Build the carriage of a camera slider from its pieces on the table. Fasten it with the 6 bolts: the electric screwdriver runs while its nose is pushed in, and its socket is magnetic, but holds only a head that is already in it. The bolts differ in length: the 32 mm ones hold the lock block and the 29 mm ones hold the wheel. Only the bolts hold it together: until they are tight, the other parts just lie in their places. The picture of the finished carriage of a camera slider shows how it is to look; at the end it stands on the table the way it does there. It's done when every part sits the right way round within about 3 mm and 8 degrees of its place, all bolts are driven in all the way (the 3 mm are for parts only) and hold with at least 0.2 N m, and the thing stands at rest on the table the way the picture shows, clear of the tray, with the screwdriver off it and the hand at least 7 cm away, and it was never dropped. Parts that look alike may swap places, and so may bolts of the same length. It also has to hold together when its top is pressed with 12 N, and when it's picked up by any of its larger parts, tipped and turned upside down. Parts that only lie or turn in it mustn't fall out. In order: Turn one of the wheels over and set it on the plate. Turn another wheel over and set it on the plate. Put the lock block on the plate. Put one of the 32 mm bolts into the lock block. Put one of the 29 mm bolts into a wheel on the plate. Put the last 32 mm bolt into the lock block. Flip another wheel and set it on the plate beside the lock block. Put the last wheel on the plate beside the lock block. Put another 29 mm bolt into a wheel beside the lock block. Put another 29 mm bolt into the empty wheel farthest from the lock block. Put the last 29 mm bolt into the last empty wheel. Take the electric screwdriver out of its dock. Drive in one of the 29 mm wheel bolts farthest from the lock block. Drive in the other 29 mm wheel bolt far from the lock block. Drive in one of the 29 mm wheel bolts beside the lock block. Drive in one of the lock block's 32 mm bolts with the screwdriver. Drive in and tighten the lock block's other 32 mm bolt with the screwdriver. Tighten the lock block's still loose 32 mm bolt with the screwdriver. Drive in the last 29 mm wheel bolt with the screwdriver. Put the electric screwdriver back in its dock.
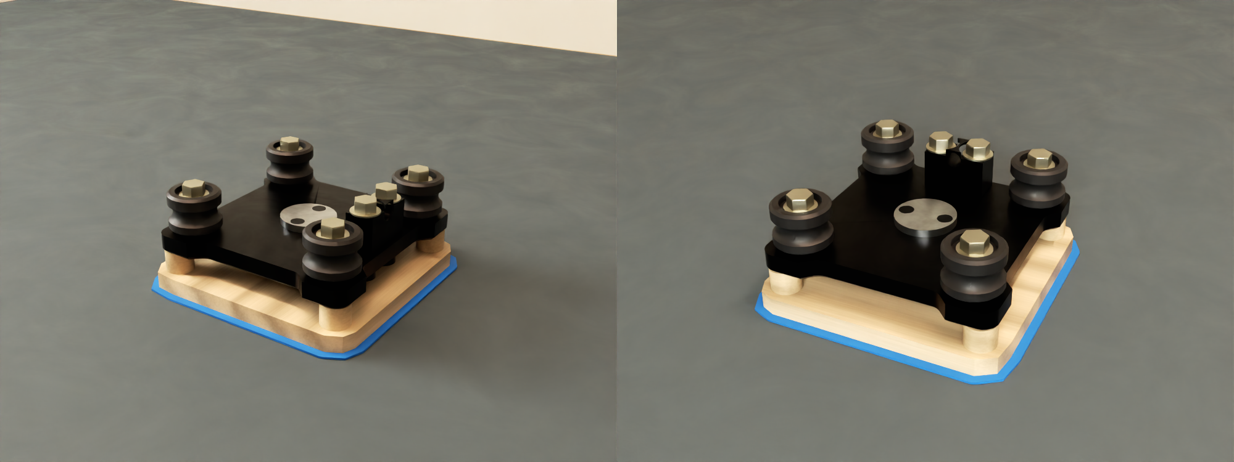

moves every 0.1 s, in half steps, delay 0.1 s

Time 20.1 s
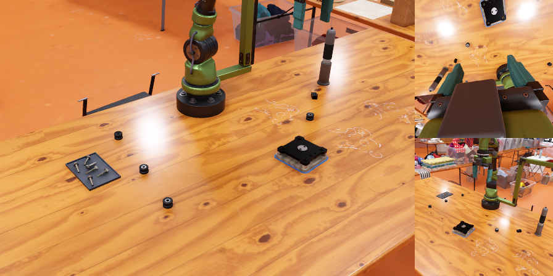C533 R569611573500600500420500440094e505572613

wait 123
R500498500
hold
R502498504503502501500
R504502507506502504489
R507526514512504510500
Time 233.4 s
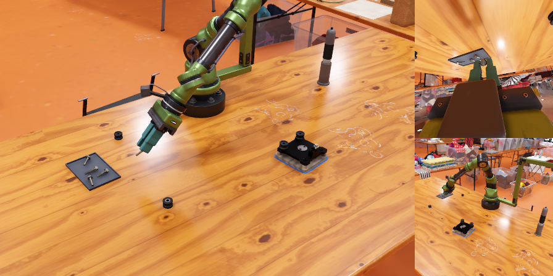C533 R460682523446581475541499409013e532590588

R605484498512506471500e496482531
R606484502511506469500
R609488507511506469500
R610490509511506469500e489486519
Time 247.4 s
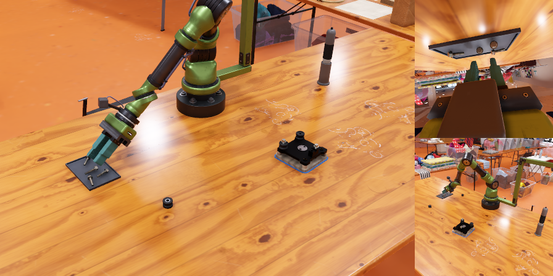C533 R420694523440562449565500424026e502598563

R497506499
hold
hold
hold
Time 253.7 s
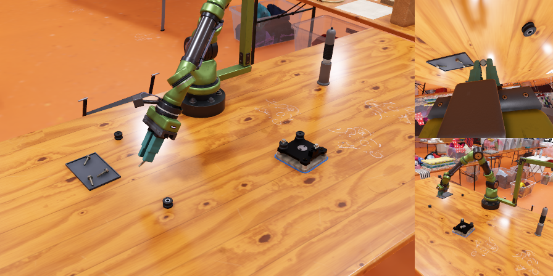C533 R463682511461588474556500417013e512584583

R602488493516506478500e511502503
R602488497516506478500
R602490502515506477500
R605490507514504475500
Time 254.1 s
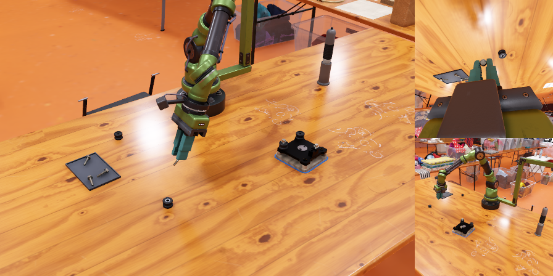C533 R486679510476596486553501415013e513584584

R605490512515504477500
R604490514513506478500e515506499
R605494516513506478500
R604496519514506475500
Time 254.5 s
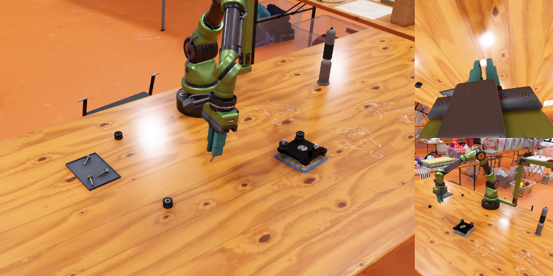C533 R509676512493600497549501413013e516585584

R604496523514506475500
R604498528514506475500
R604500532514504475500
R604502537514504475500
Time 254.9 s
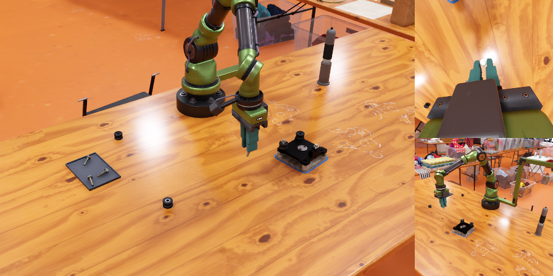C533 R532676518511599508546502411013e518586583

R603502539512506476500e516504505
R601504543512506476500
R596508547513506473500
R589514547512506476500
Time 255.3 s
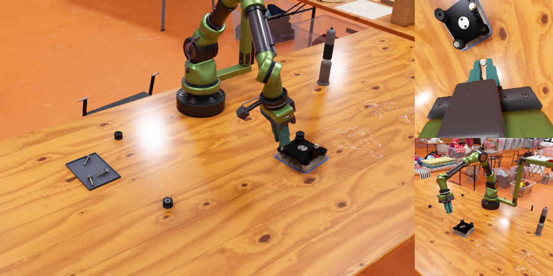C533 R558677529533593518542502409013e521586584

R580518542510504479500
R560518534507504483500
R535518520505502488500
R516514510
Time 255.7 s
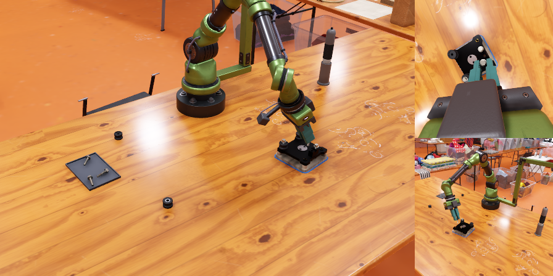C533 R571681536545587522540503408013e522588584

R505510502
Re508502503
hold
hold
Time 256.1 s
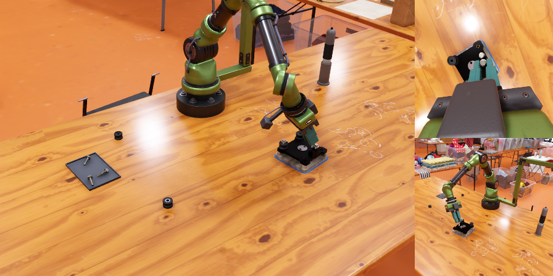C533 R572682536545586522540503408013e524588584

hold
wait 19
R500504500
R499508498
R499510498
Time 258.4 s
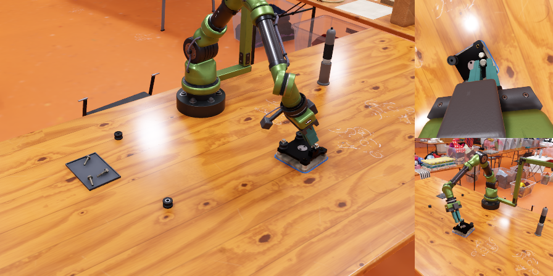C533 R572683536545587522540503409013e524589583

R502508499
R500508500
R500506500
R500506500
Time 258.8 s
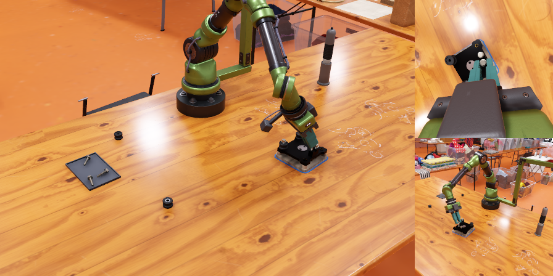C533 R572684536545587522540503409013e524589582

R501506502
R500500500
hold
hold
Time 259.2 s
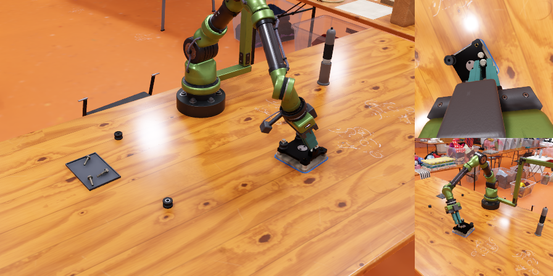C533 R572685536545587522540503409013e524589582

hold
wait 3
R500496500
R500492500
hold
